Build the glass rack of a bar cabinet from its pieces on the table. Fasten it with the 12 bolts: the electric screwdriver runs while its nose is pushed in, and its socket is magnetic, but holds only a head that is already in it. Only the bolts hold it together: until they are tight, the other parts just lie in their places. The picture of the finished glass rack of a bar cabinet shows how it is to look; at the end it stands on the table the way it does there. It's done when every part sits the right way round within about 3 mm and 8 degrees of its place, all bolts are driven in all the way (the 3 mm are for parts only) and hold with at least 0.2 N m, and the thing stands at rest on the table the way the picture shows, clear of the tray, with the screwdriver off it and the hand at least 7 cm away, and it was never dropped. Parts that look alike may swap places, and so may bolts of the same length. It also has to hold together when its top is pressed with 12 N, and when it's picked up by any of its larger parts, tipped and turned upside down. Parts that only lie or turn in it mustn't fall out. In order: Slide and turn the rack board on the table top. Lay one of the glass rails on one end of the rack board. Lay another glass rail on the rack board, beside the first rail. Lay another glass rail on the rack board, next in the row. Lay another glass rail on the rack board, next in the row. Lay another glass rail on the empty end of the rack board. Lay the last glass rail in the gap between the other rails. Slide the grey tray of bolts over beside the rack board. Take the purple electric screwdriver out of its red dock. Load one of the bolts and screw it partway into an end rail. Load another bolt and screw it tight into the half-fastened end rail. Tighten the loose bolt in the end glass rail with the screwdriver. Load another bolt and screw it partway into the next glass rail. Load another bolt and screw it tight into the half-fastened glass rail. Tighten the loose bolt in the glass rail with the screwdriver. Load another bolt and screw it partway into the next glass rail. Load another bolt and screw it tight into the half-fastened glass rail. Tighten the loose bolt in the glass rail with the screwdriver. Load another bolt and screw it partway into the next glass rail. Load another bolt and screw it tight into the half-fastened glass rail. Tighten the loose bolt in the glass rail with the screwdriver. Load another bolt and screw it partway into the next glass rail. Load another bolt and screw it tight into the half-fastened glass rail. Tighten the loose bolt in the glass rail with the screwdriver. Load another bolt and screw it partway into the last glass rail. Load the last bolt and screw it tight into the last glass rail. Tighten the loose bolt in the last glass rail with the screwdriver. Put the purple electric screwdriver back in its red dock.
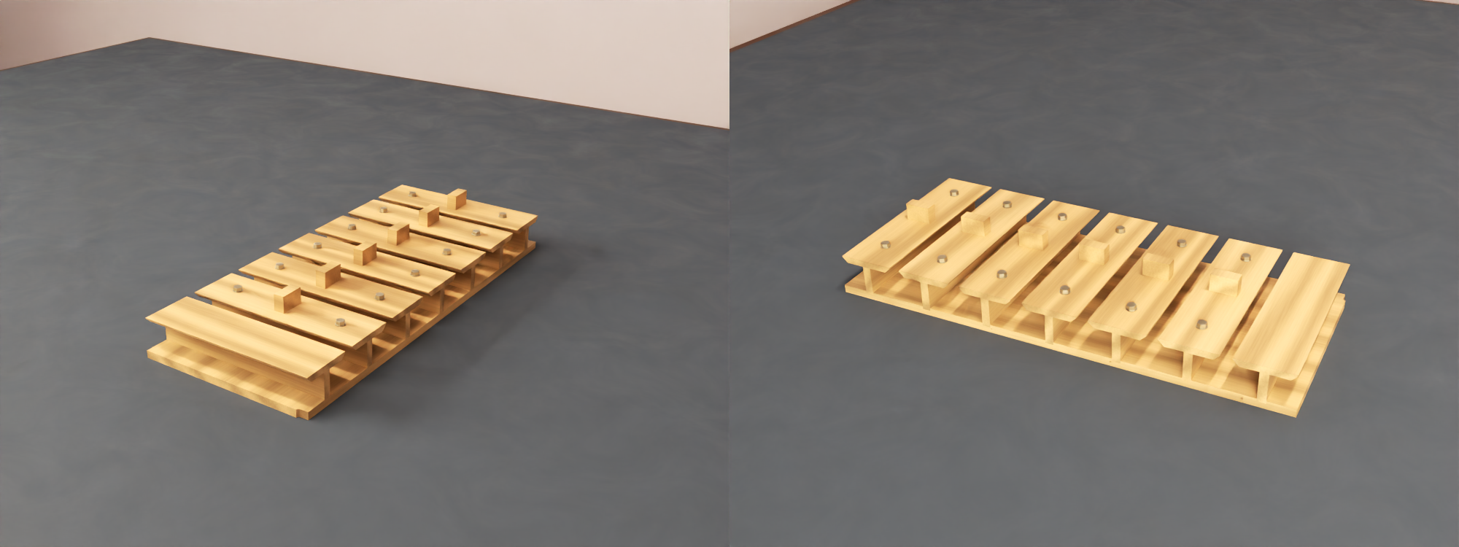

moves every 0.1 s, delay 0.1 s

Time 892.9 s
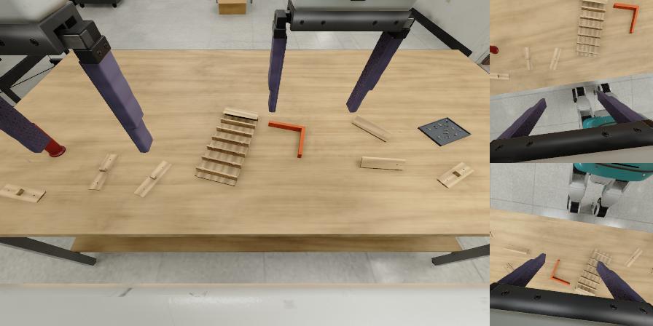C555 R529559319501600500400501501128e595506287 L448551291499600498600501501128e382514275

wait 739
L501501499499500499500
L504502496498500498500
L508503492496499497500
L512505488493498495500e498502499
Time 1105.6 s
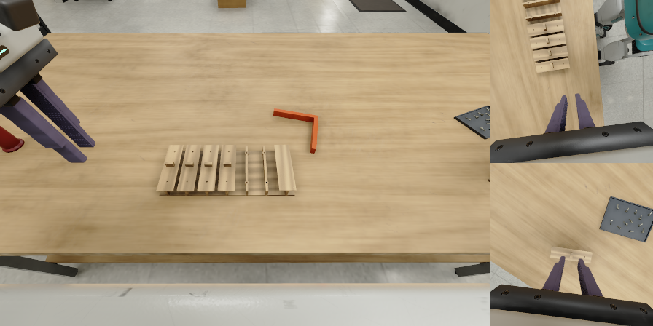C555 R662591310498600499589502546032e634534243 L431566300498600501501501400021e371524263

R500503501
R500501500
hold
hold
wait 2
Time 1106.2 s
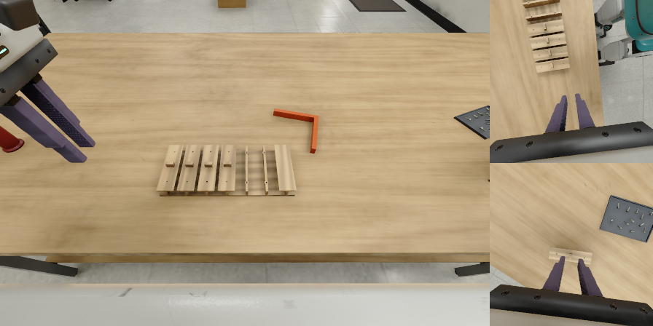C555 R662593311498600500588502547032e634534243 L431566300498600501501501400021e371524263

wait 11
R500502500
R499506500
R499512499
R499518499
R499520499
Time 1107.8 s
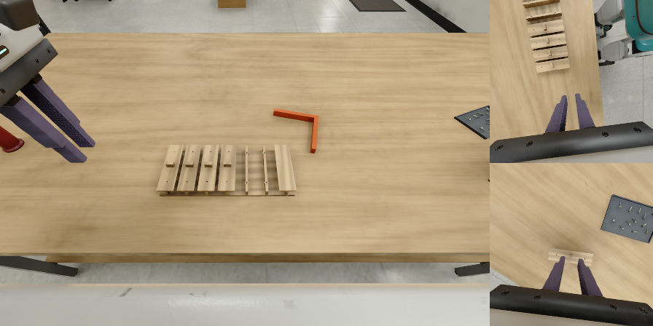C555 R662595311498600499588502547032e634535242 L431566300498600501501501400021e371524263

R499518499
R499514500
R500509500
R500505500
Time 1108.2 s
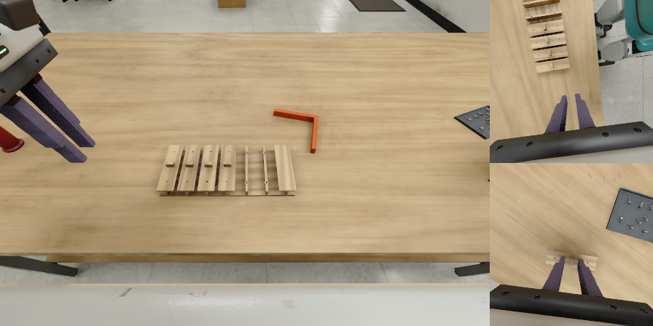C555 R662603311498600499589502546032e634536242 L431566300498600501501501400021e371524263

hold
R500500501500500500468
hold
R500499500
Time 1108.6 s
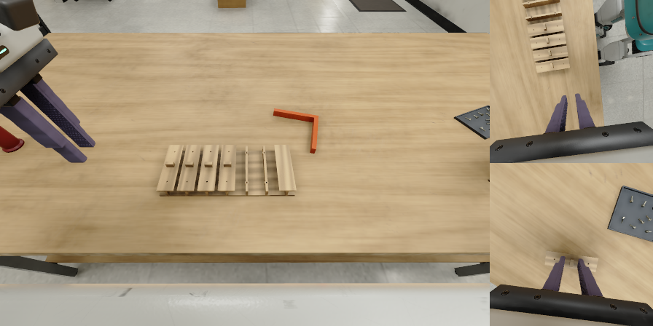C555 R662604311498600499589502546032e634536242 L431566300498600501501501400021e371524263

hold
hold
hold
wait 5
Re499508501
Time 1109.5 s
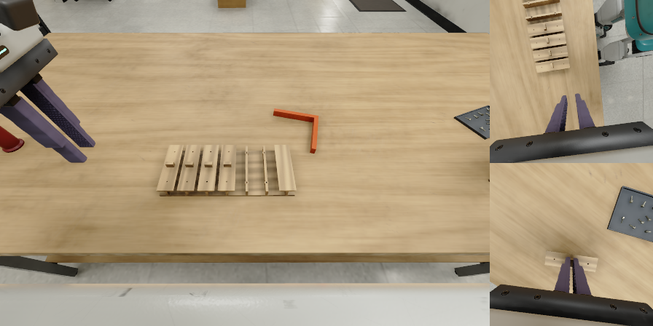C555 R662604311498600499589502546007e634536242 L431566300498600501501501400021e371524263

hold
hold
L501499500
hold
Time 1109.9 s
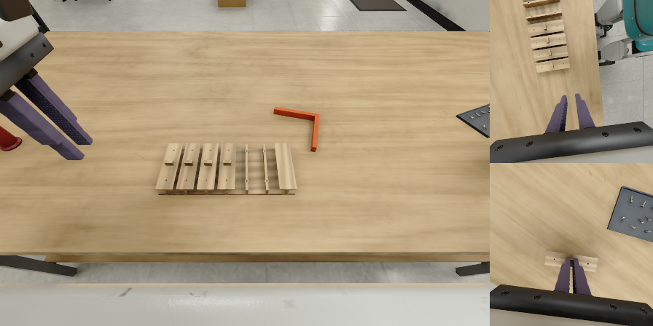C555 R662603311498600499589502547007e634537242 L431564300498600501501501400021e371523264

hold
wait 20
R500497500
R500491500
R499482500
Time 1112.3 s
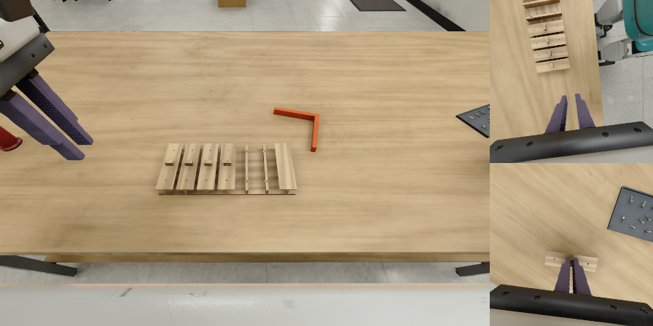C555 R662602311498600499589502546007e634537242 L431564300498600501501501400021e371523264

R496475499
R491472499499499500500
R483473500499497500500
R472480500500494500500
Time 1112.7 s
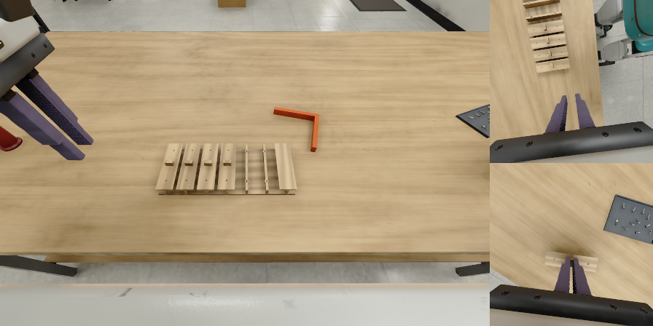C555 R659591310498600499588502548007e634535241 L431564300498600501501501400021e371523264

R462487500500492500500
R455494501499490501500
R451498501499489501500
R449500501500489501500
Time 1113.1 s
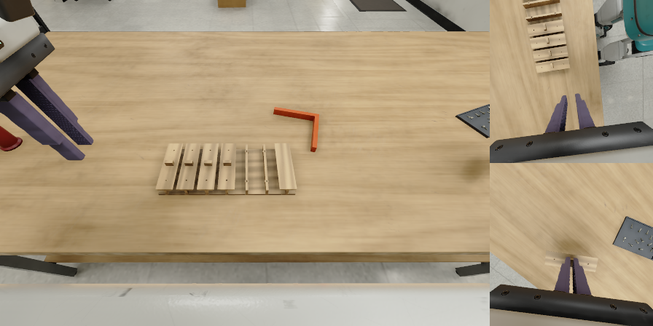C555 R642586311499600499581501559007e635534239 L431564300498600501501501400021e371523264

R449499500500490501500
R449499501500490501500
R449499501500489501500
R450499500499489501500
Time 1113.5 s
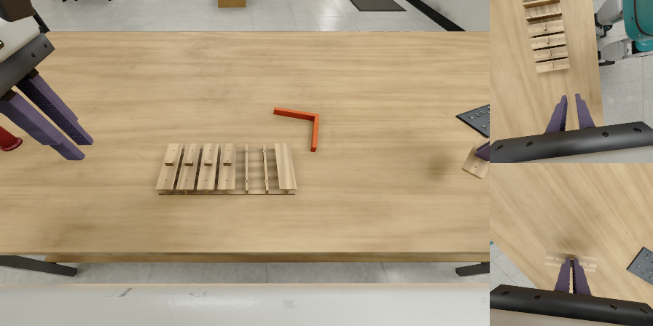C555 R623586311500600499572501569007e635535240 L431564300498600501501501400021e371523264

R450499501499489501500
R450500502500489501500e494500520
R450501502500490501500
R450500501500490501500
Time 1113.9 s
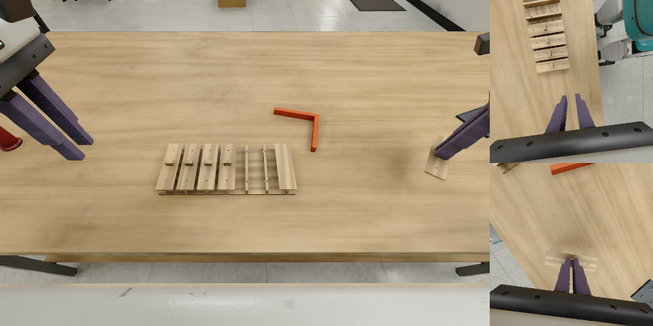C555 R601586311500600499559501581007e633536247 L431565300498600501501501400021e371524263

R450499501500489501500
R450497501500489501500e486501531
R450498501500489500500
R450499502500490500500
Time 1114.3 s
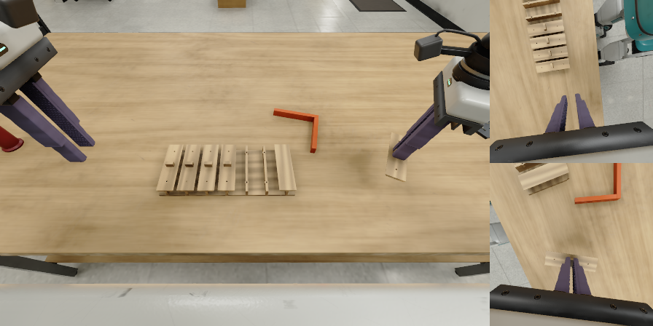C555 R579585312500600499546501589007e628537260 L431565300498600501501501400021e371523264

R449500501499490501500e478494533
R450501500500489501500e477489531
R451500500500489501500e475487529
R451501500500490501500
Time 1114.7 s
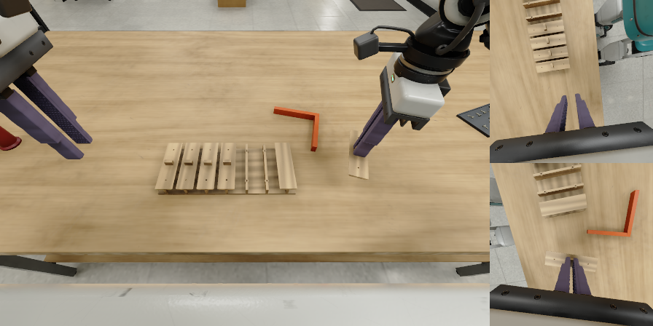C555 R555584313501600498529502596007e615533278 L431564300498600501501501400021e371523264

R451502500500490501500
R449502499500489500500
R449501500500489500500e461496527
R453502501501490501500
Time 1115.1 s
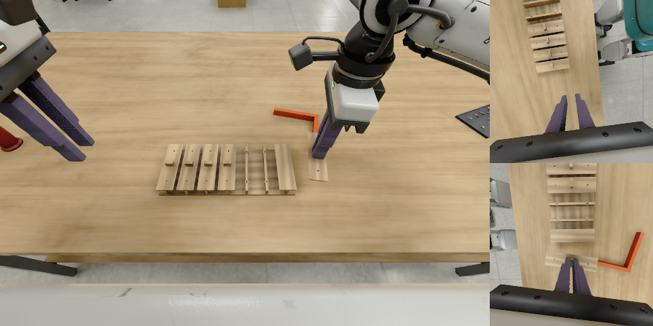C555 R536586313501600498515502599007e603533288 L431565300498600501501501400021e371524263

R460505501501492501500
R471508500500494501500
R482509501
R492509501500498501500
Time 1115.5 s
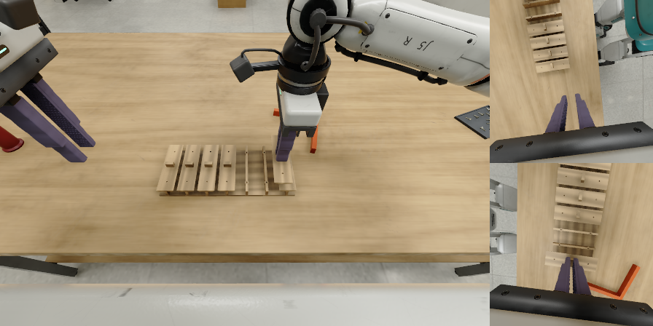C555 R518589313501600498502502600007e588534297 L431566300498600501501501400021e371524263

R498507501
hold
R500501500
hold
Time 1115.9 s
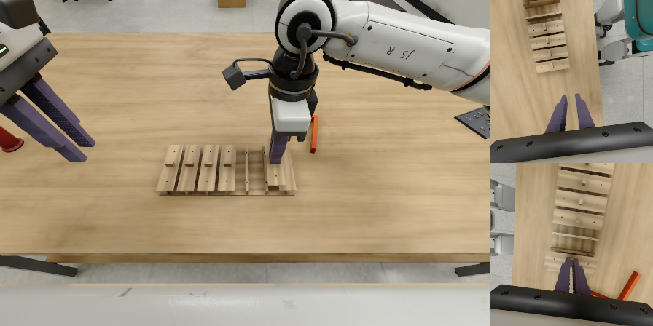C555 R517591313500600498501502600007e587535297 L431566300498600501501501400021e371524263

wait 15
R499501500
R497504500
R494507501
R491510502
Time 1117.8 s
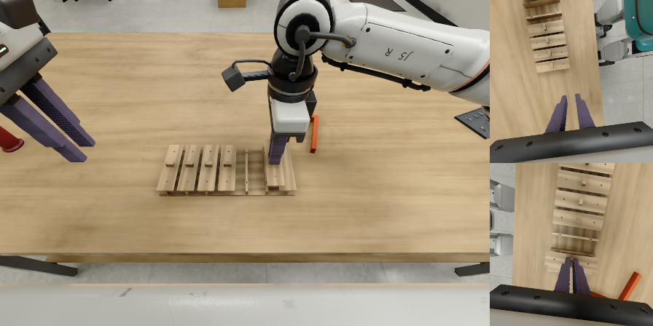C555 R516593313500600498501502600007e586536297 L431566300498600501501501400021e371524263

R491511501500501500500
R494510500
R497508500
R499505500
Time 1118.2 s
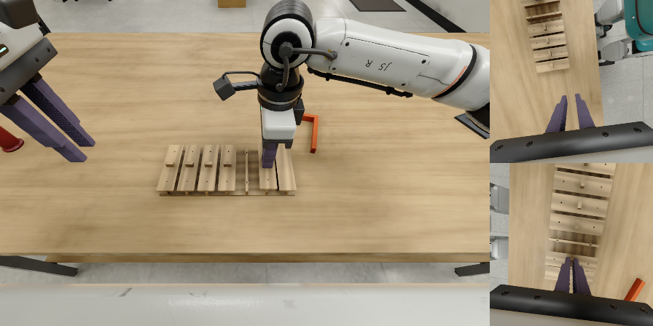C555 R513597314500600498502502600007e584538298 L431566300498600501501501400021e371524263

R500502500
hold
hold
hold
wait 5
